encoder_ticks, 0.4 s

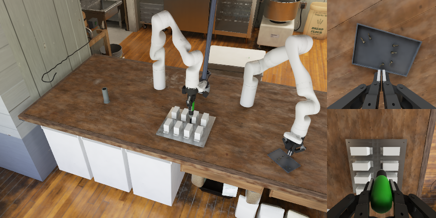R joints 31 38 -21 75 13 70 36, 458 37 202, -1 0 -100, 100 -2 -1, 34. L joints -39 46 -7 91 7 44 54, 485 621 46, 0 0 -100, -43 -90 0, 2. Camera 1689 368 1190, -72 -30 -62, -36 93 -3
2400,2482,1811,2896,2196,2841,2463,34,1608,2567,1970,3082,2128,2549,2662,2

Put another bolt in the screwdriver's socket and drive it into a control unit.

2399,2480,1812,2908,2198,2828,2460,25,1608,2567,1970,3082,2128,2549,2662,6
